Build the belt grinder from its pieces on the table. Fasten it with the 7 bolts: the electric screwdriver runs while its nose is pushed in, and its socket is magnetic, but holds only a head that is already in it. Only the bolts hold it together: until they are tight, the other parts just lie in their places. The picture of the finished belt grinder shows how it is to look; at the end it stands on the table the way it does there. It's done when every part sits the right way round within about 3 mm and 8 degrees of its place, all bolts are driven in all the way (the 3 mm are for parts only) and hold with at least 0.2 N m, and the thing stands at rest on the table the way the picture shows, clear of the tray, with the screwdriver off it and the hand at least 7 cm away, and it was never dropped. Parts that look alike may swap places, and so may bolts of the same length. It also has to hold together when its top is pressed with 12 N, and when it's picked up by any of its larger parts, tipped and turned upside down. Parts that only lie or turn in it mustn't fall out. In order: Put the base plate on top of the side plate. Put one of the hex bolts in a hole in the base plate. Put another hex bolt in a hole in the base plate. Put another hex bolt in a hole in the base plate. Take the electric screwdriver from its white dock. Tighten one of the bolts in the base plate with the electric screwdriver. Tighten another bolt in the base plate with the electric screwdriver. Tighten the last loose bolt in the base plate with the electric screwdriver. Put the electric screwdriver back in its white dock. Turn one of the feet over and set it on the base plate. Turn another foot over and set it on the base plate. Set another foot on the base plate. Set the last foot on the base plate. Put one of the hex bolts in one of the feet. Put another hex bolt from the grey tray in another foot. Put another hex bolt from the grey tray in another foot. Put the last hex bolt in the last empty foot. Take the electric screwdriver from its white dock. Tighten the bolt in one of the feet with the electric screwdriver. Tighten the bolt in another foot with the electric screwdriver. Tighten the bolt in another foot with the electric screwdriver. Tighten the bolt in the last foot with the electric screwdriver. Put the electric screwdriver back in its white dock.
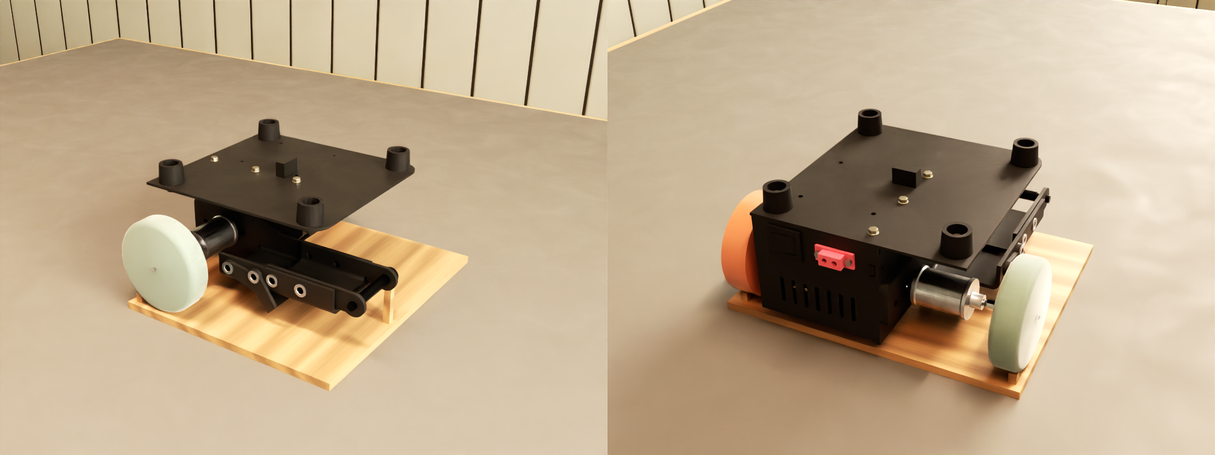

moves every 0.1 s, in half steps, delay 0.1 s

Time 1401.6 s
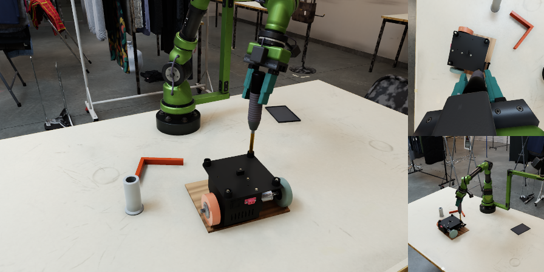C529 R532577431476594475430502572038e503514511

hold
hold
hold
hold
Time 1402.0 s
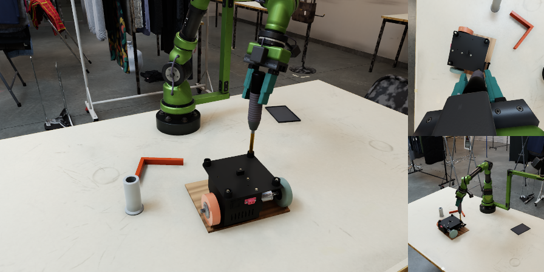C529 R532577431476594475430502572038e503514511

hold
hold
hold
hold
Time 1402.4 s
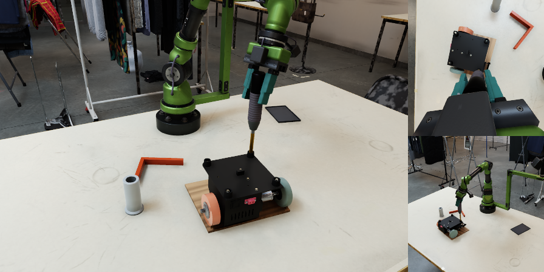C529 R532577431476594475430502572038e503514511

hold
hold
hold
hold
hold
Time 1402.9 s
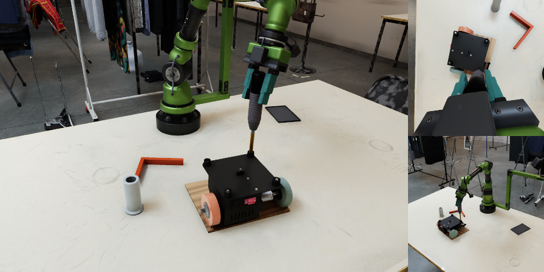C529 R532577431476594475430502572038e503514511

hold
hold
hold
hold
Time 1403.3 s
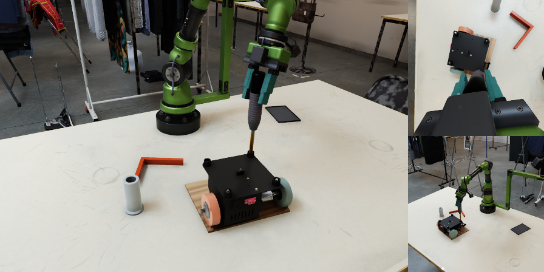C529 R532577431476594475430502572038e503514511

hold
hold
hold
hold
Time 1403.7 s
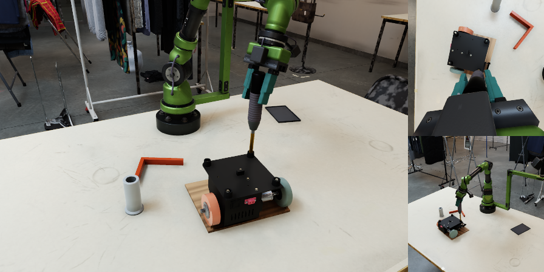C529 R532577431476594475430502572038e503514511

hold
hold
hold
hold
hold
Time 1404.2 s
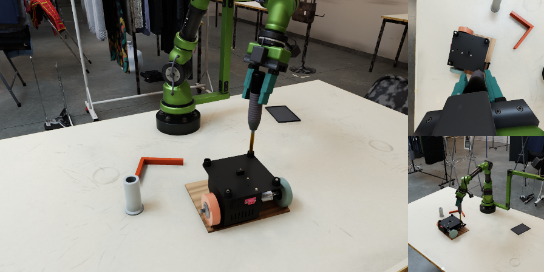C529 R532577431476594475430502572038e503514511

hold
hold
hold
hold
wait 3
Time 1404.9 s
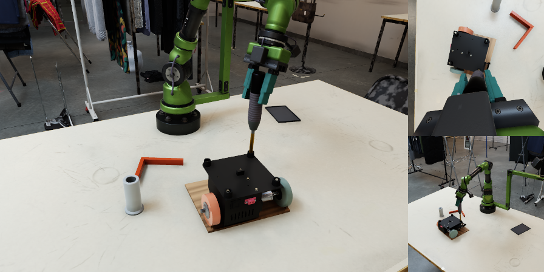C529 R532577431476594475430502572038e503514511

hold
hold
hold
hold
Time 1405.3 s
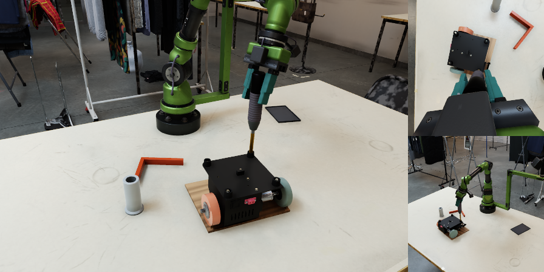C529 R532577431476594475430502572038e503514511

hold
hold
hold
hold
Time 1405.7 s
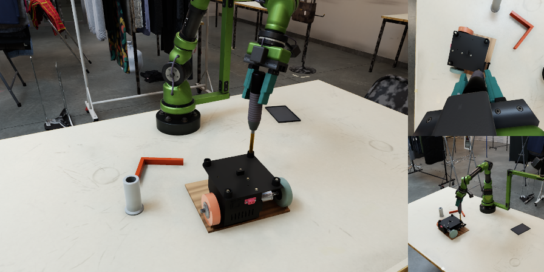C529 R532577431476594475430502572038e503514511

hold
hold
hold
hold
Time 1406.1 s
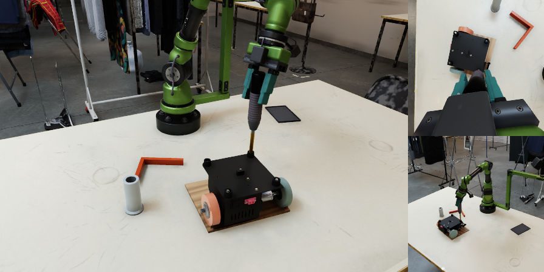C529 R532577431476594475430502572038e503514511

hold
hold
hold
hold
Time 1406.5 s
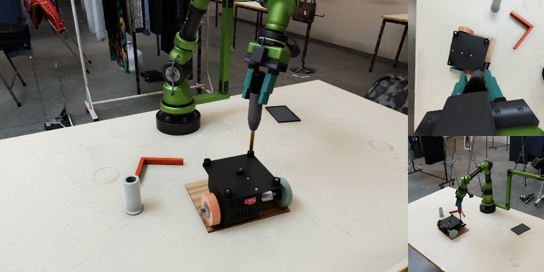C529 R532577431476594475430502572038e503514511

hold
hold
hold
hold
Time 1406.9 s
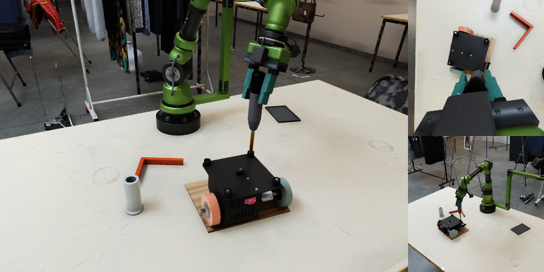C529 R532577431476594475430502572038e503514511

hold
hold
hold
hold
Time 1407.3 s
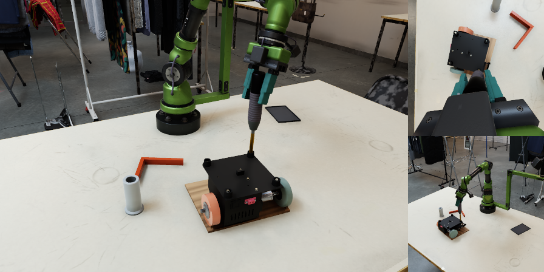C529 R532577431476594475430502572038e503514511

hold
hold
hold
hold
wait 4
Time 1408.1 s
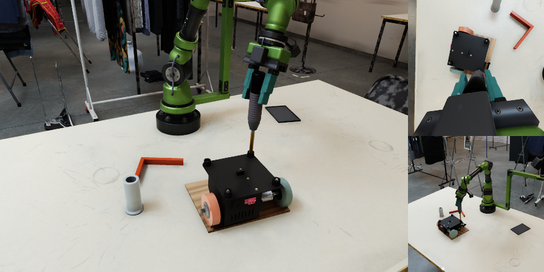C529 R532577431476594475430502572038e503514511

hold
hold
hold
hold
